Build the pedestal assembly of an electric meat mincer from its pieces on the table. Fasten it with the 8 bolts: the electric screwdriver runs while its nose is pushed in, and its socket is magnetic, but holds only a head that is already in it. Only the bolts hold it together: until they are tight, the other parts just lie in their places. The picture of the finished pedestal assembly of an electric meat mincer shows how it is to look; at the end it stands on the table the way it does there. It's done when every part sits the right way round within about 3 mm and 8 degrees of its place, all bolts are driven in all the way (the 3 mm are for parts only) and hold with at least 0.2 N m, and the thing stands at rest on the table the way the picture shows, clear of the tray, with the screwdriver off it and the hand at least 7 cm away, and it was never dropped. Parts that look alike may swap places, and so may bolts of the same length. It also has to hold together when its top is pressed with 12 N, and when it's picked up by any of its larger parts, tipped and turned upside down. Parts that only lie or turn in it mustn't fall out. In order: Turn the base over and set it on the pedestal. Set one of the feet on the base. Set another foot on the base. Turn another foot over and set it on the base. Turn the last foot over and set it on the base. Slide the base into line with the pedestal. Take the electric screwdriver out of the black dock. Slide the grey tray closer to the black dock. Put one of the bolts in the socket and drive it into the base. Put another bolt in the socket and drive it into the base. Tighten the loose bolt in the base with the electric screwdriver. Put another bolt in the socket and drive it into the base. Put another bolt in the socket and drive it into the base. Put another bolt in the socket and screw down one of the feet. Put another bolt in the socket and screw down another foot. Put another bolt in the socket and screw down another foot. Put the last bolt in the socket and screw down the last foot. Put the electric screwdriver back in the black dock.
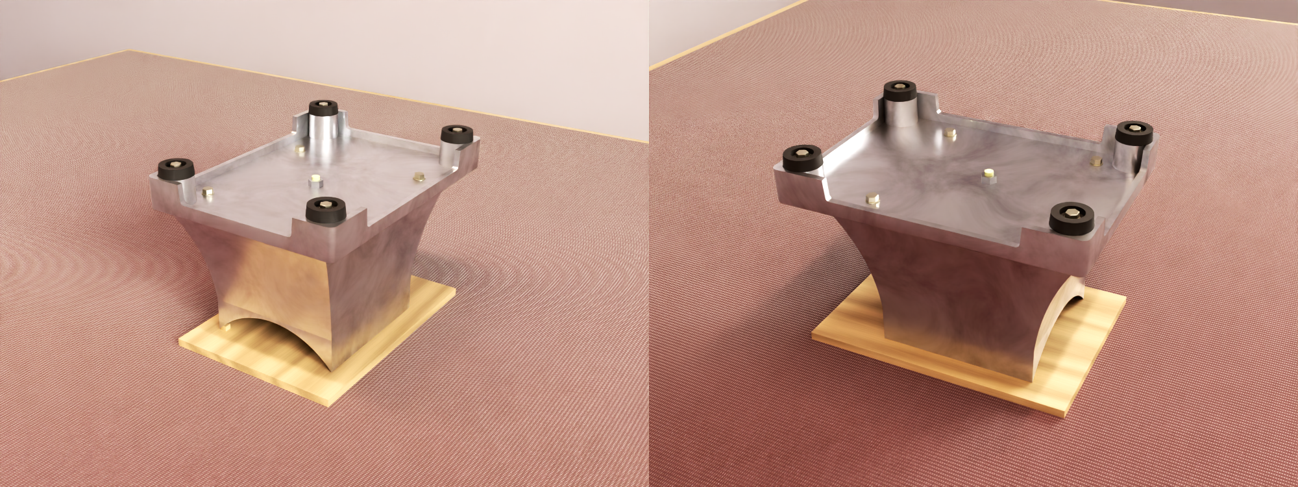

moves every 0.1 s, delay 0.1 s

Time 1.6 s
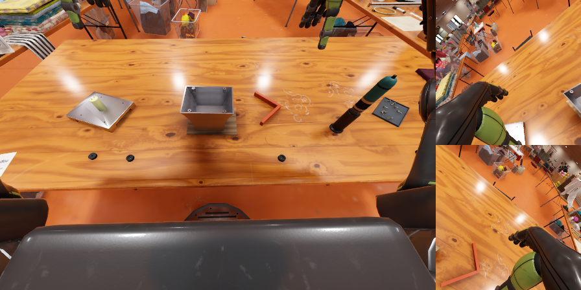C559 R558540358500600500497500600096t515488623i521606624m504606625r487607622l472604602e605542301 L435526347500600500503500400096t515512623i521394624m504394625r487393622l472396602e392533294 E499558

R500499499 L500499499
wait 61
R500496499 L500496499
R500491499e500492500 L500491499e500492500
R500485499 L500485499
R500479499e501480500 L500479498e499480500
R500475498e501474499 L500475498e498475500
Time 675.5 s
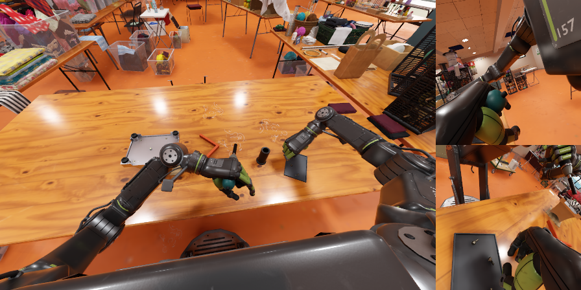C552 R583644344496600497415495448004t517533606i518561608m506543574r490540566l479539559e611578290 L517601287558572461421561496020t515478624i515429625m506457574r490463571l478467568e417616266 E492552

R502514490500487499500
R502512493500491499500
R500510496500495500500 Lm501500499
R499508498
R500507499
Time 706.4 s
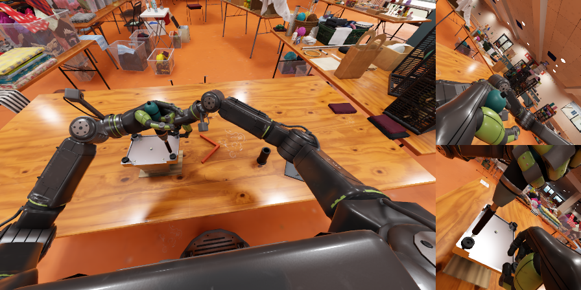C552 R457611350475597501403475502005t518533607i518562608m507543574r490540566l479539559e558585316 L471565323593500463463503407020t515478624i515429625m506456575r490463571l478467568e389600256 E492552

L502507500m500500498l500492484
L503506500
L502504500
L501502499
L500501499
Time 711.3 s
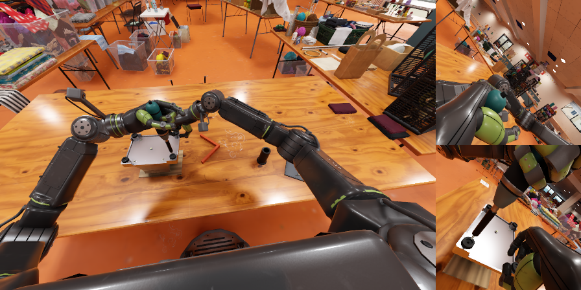C552 R457611350475597501403475502005t518533607i518562608m507543574r490540566l479539559e558585316 L471565324593500462463503407020t515478624i515429625m506456574r490463571l478467568e389600257 E492552

hold
Lm500500498
Lt499500500r500494489
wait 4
Lm501500499
hold
hold
Lt501500500r499495489
hold
L501501499
L501504498m499500498
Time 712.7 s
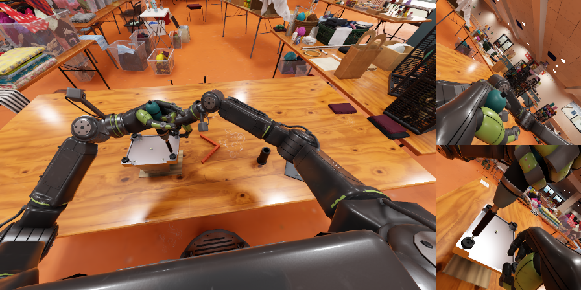C552 R457611350475597501403475502005t518533607i518562608m507543574r490540566l479539559e558585316 L471565324593500462463503407020t515478624i515429625m507456575r490463571l478467568e389600257 E492552

L501506498t500499500
L501505498
L500504499
L500503499
L500501499
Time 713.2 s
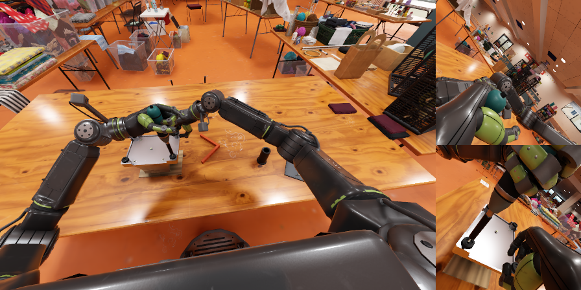C552 R457611350475597501403475502005t518533607i518562608m507543574r490540566l479539559e558585316 L471568323593500462463503407020t515478624i515429625m506456574r490463571l478467568e390602255 E492552

L500500499
L500500499
L500500499
L501500498
L501501498
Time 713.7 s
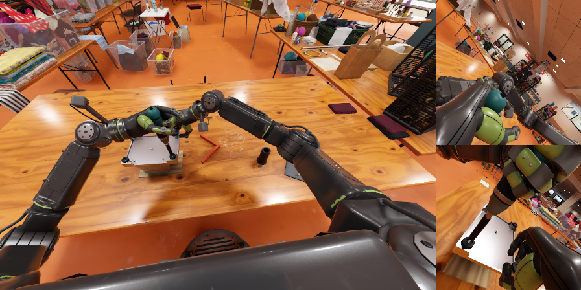C552 R457611350475597501403475502005t518533607i518562608m507543574r490540566l479539559e558585316 L471569323593499463463503407020t515477624i515429625m506456574r490463571l478467568e390602255 E492552

hold
Lm501500498
hold
Lt499500500
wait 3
Lm499500499
Lr500495489
hold
L501499499
L501497499t501500500
L501494499
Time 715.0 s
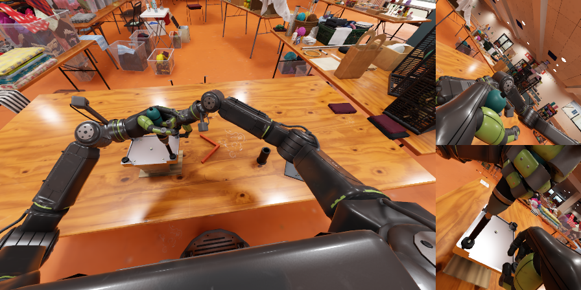C552 R457611350475597501403475502005t518533607i518562608m507543574r490540566l479539559e558585316 L470569323593500462462503407020t514478624i515429625m506456574r491463571l478467568e389602255 E492552

L502491500
L502489500
L503490499e496493505
L502491499
L501494500
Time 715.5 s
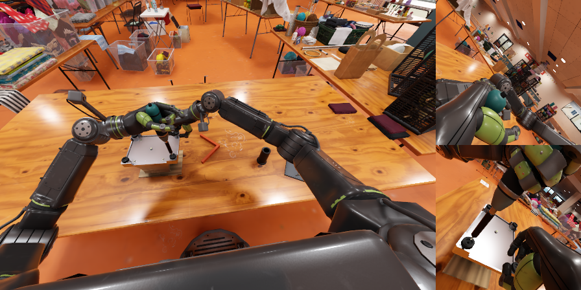C552 R457611350475597501403475502005t518533607i518562608m507543574r490540566l479539559e558585316 L471566323593500462462503407020t515478624i515429625m506456575r491463571l478467568e389600256 E492552

L501496500m501500498
hold
hold
Lr499495489
Lt499500500
Lm500500498
Lm499500498
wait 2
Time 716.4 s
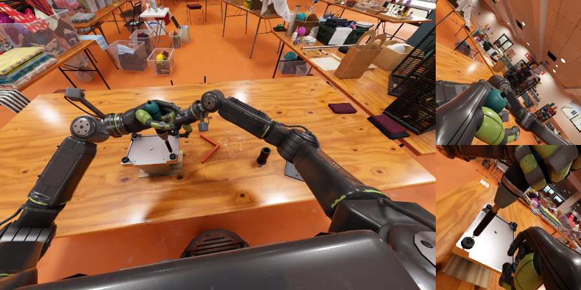C552 R457611350475597501403475502005t518533607i518562608m507543574r490540566l479539559e558585316 L471565324593500462463503407020t514478624i515429625m506456574r490463571l478467568e388599257 E492552

Lt500499500
hold
Lt501499500
hold
hold
hold
hold
Lm501500499
hold
hold
hold
hold
Lm499500498
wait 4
Lr500494489
Lt499500500
hold
hold
hold
Lm501499499
L501500498
L501503498t501500500
L502504498r499495489l499493484
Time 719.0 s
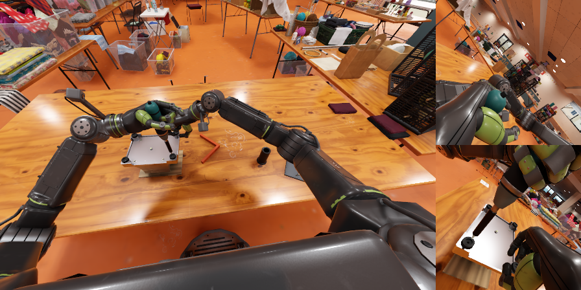C552 R457611350475597501403475502005t518533607i518562608m507543574r490540566l479539559e558585316 L471565324593500463463503407020t514478624i515429625m507456575r491463571l478467568e388600257 E492552

L502505499m500500498
L502505499
L502504498
L501502498m499500498l500492484
hold
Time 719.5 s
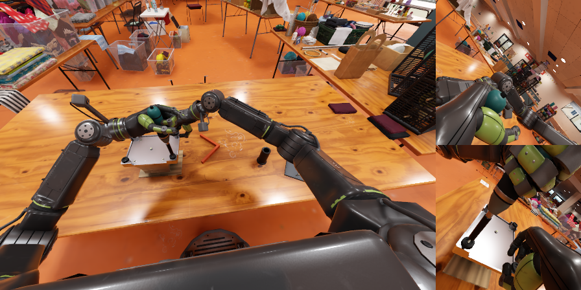C552 R457611350475597501403475502005t518533607i518562608m507543574r490540566l479539559e558585316 L471568323593500462463503407020t515478624i515429625m507456574r490463571l478467568e389601255 E492552

L500500499
L499501498
L500501498
L501501499
hold
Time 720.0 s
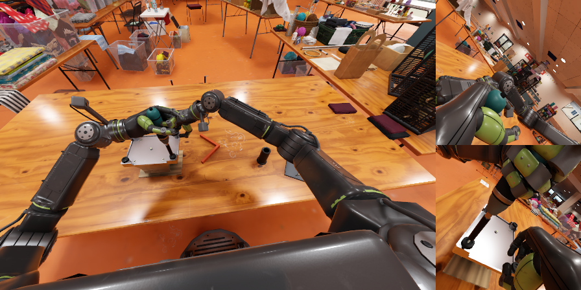C552 R457611350475597501403475502005t518533607i518562608m507543574r490540566l479539559e558585316 L471569323593500463463503407020t515478624i515429625m506456574r490463571l478467568e389602254 E492552

Ll500492483
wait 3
Lt499499500m500500498
hold
hold
Lm501500499
hold
hold
L501499499
L501496499t501500500
L501493500r500495489
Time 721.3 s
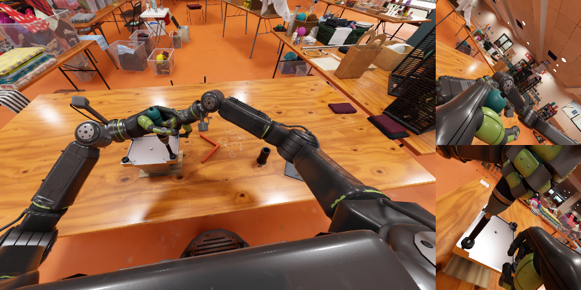C552 R457611350475597501403475502005t518533607i518562608m507543574r490540566l479539559e557585316 L471569323593500462462503407020t514477624i515429625m507456574r490463571l479467568e389601255 E492552

L502490500m499500498l500492484
L503490499
L502490498
L502492498
L501495499
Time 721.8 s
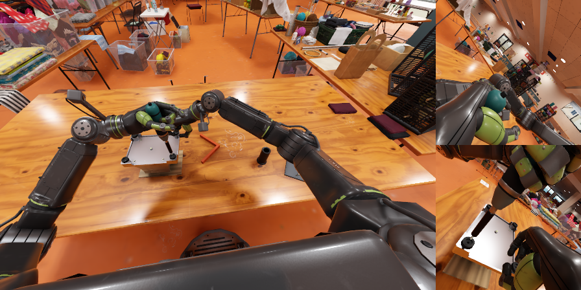C552 R457611350475597501403475502005t518533607i518562608m507543574r490540566l479539559e558585316 L471565323593500462462503407020t515478624i515429625m506456574r491463571l479467568e389600256 E492552

hold
L501498499
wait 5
Lt499500500
hold
Lr499495489
hold
hold
Lm501500498
